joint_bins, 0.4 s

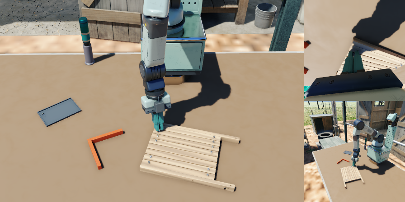R joints 5 51 -5 133 -30 -23 3, 378 -63 40, 28 10 -96, -33 95 0, 6. Camera 1209 -91 915, -74 0 -67, 1 100 0

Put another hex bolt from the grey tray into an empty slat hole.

128 129 128 128 128 127 128 0
